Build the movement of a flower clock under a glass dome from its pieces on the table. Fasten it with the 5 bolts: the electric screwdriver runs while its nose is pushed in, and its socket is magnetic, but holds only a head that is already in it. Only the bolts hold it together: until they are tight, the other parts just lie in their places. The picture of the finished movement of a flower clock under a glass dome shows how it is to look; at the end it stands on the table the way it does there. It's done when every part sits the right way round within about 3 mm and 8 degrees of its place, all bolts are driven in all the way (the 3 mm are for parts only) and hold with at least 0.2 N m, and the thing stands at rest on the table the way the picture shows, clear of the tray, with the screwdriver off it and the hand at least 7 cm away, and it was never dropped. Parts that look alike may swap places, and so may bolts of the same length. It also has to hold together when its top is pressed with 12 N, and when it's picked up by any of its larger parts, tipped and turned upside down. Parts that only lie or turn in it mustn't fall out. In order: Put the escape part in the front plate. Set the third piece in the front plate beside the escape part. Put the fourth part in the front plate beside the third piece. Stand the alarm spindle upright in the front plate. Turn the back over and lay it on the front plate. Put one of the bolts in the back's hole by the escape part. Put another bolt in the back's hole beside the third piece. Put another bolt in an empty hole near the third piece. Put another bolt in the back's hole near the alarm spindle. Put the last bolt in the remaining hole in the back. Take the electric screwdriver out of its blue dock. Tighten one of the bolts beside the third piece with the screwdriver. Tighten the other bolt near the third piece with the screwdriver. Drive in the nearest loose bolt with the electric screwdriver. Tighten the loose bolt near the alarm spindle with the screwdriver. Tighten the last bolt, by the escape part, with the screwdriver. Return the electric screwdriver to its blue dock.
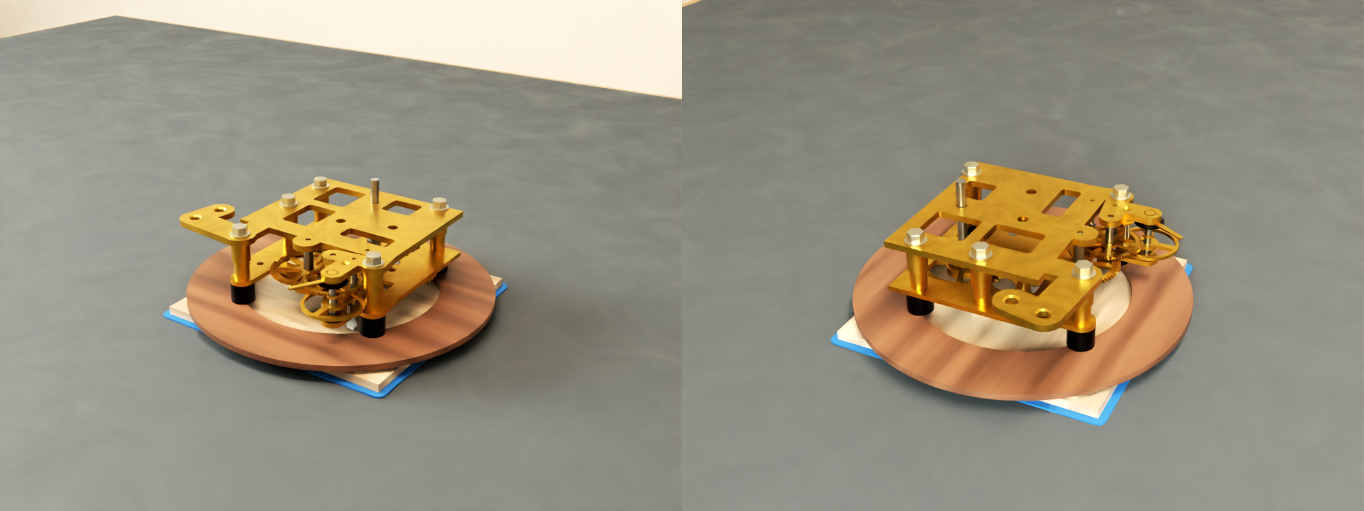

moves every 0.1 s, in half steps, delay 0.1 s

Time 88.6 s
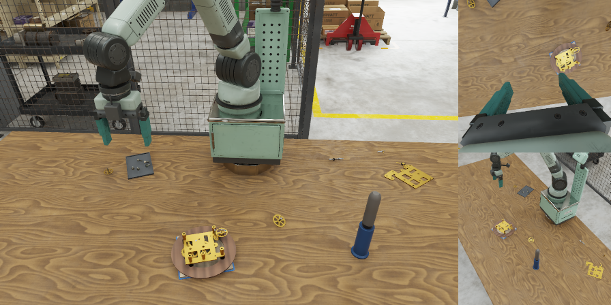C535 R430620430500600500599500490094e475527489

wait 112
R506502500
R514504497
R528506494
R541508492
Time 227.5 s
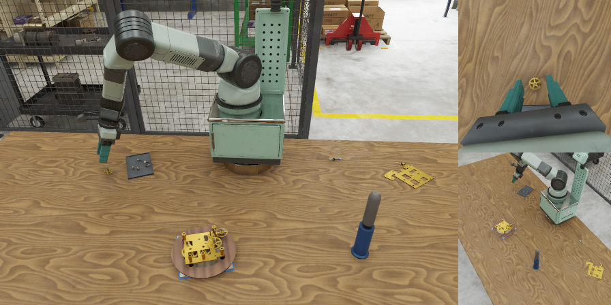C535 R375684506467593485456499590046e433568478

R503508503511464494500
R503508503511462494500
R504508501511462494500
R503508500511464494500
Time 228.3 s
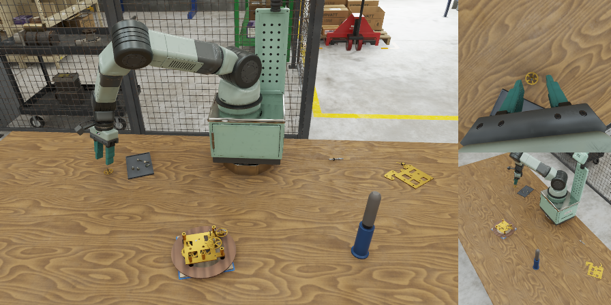C535 R376688507484598487414493551046e431574476

R503510503511466491500
R503510503511466491500
R503508503511466491500
R503506503511470491500
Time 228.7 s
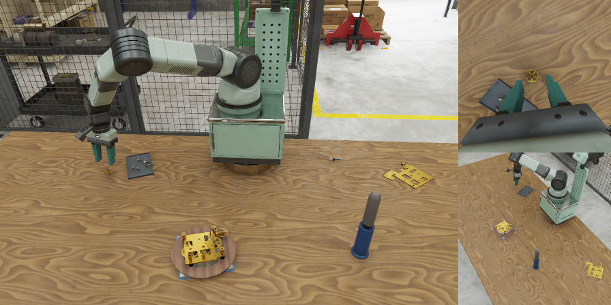C535 R377690508493599492404495527046e430578474

R503508503510476493500
R503508503508480494500
R501506501504484496500
R501506501503490497500
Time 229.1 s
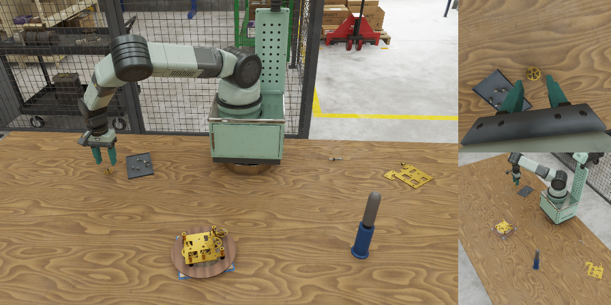C535 R378691508499600498400499509046e430581472

R501508501503494497500
R500510500
hold
hold
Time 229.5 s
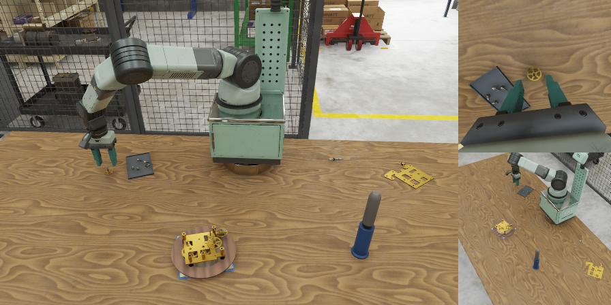C535 R378693508501600500400501506046e430583472

R500500500
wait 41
R500502500500500500467
R500506500
R500512500
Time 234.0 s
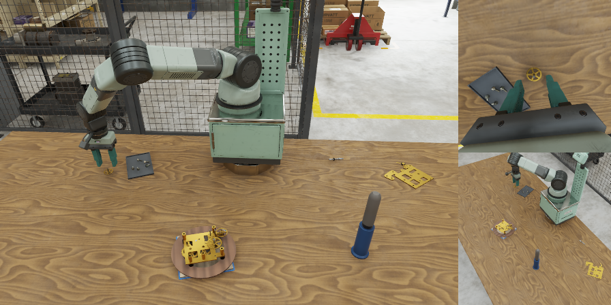C535 R378694508500600500400500506032e430583472

R500516500
R500520500
R500518500
R500514500
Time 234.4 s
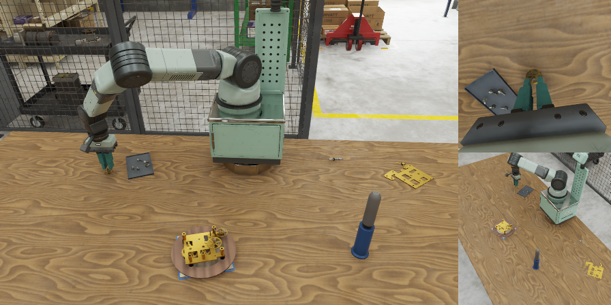C535 R378698508501600500400501506013e428586473

R499508501
R499506501
R499506499
hold
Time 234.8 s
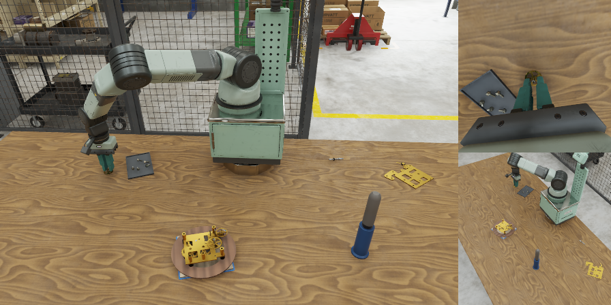C535 R378699508500600500400500506013e428587473

R500504500
R500504500501500501487
hold
hold
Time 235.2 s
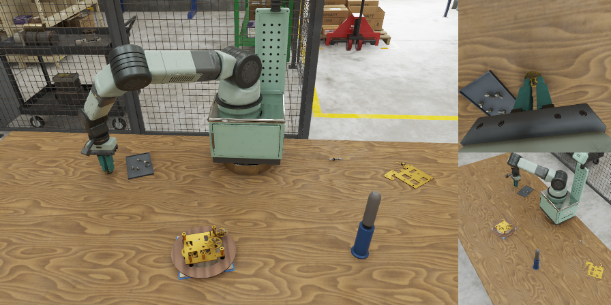C535 R378699508500600500400500506005e428587473

hold
hold
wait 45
R503500500
R503490500
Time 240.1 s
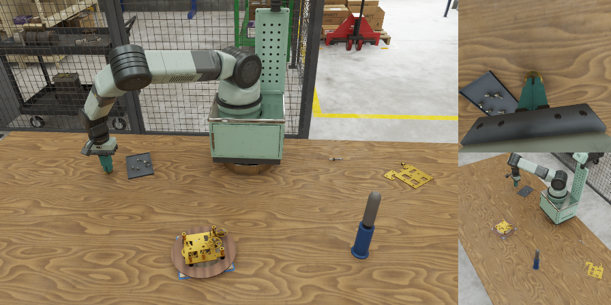C535 R377699508500600500400500506004e428587473

R501478499
R501460496499500501500
R505452489497504503500
R514452471493512507500
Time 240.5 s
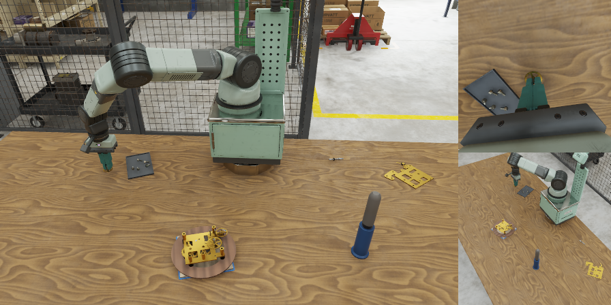C535 R378694508499600500400499506004e431581472

R525462454489520509500
R533472440486526512500
R536480434485530513500e545456474
R539484431485532513500
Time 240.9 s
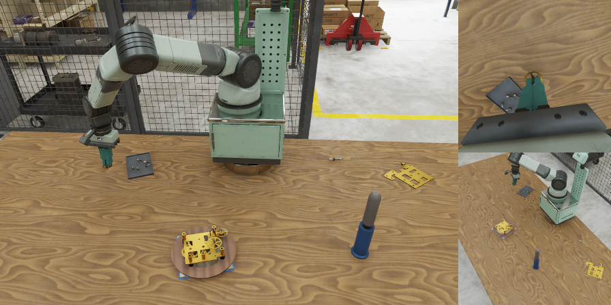C535 R383687499492599493402494519004e436573469

R540488430485532510500
R541488434485534507500
R544488434483534506500
R546490436483534506500
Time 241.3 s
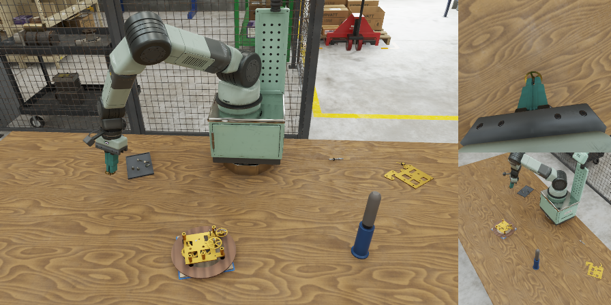C535 R392684483481597485412490546004e448563464

R548490436483534503500
R550492437484534502500
R551492438486534500500
R551494441484534499500
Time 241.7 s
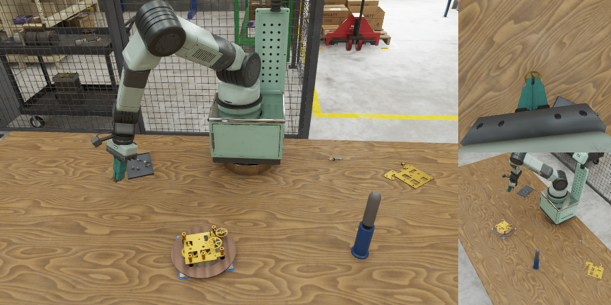C535 R401682472475594479424494565004e456558461

R553492443486534497500
R556494443487534496500
R556494443486534495500
R559494445487536493500
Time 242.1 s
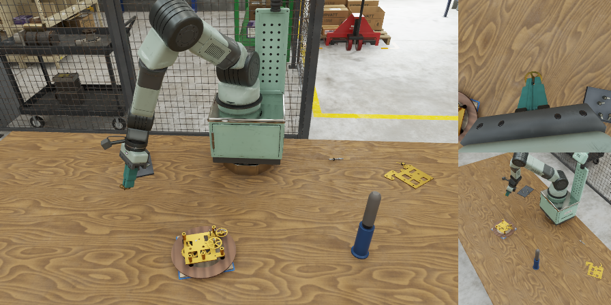C535 R414680458470593476445504583004e469554457

R559494445489536492500
R563494447490536490500
R563496449490534490500
R563496449491534489500
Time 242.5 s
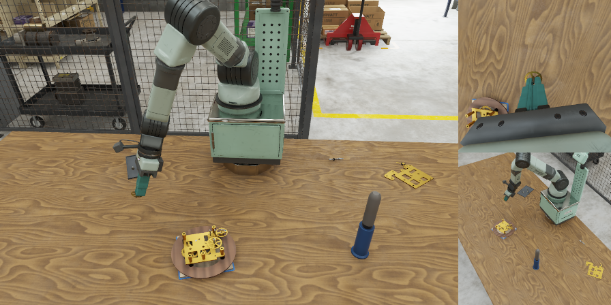C535 R426679447470592477469514594004e478550456

R564496454493534487500
R567496454493536485500
R567496456494536486500
R569496458496534485500
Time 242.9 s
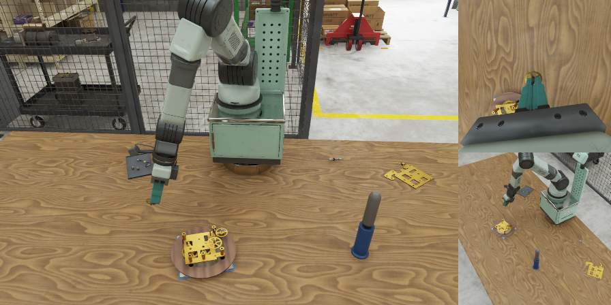C535 R440678437473594479496521598004e485546457

R569498461498532484500
R572498461500534483500
R573500462500534483500
R570500465501532482500
